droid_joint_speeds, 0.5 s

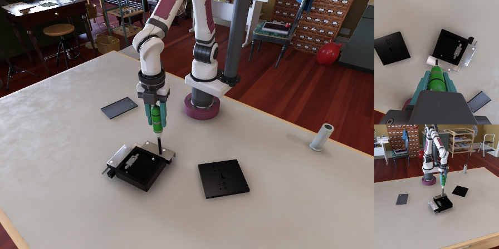R joints -10 15 107 -19 68 -34, 353 59 203, 0 0 -100, 43 -90 0, 31. Camera 693 424 652, -59 -43 -68, -60 80 1

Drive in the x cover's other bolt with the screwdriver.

[0.00, 0.00, 0.01, 0.01, -0.02, 0.00, 1.00]
